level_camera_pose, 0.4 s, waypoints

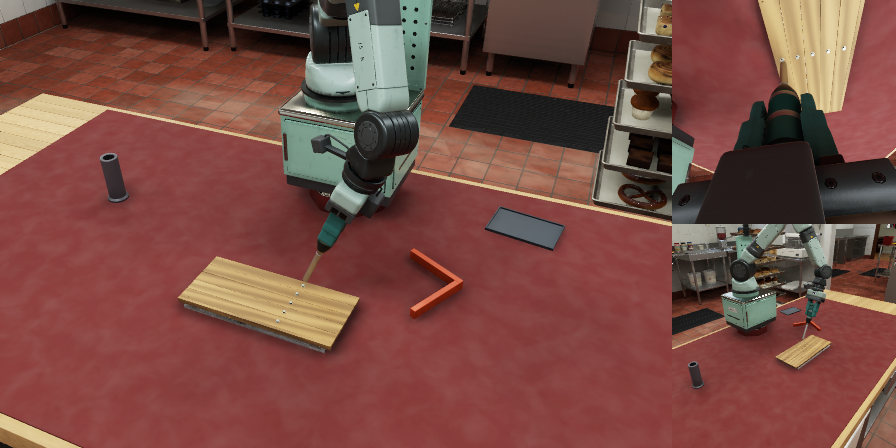R -9 639 867, -36 92 17, -41 0 -91, 32. Camera 811, 0 59 81, 100 1 0
R498660467464592517459500409032

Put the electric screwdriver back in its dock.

R465638471476595519438501421001
